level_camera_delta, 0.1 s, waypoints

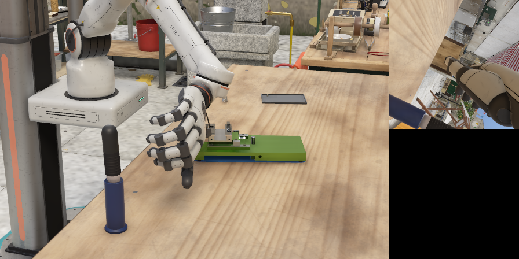R -110 489 1212, -85 26 -45, 47 0 -88, 0, tips 91 136 113, 33 114 149, 6 119 158, -19 111 150, -45 97 129. Base. Camera 1415, 0 34 94, 100 0 0

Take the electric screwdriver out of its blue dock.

R487504492500500500500t500500500i500500500m500500500r500500500l500500500 B500500500
